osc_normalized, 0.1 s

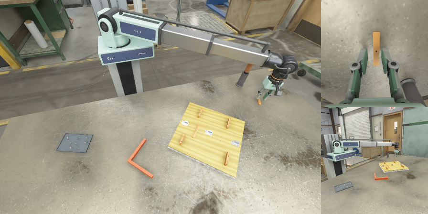R 608 767 31, -1 -1 -100, -44 -90 1, 27. Base. Camera 1029 27 670, -61 16 -77, 26 96 -1

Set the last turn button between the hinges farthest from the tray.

[-0.005, -0.004, -0.006, 0.000, 0.000, -0.014, 0.55, 0.000, 0.000, 0.000]
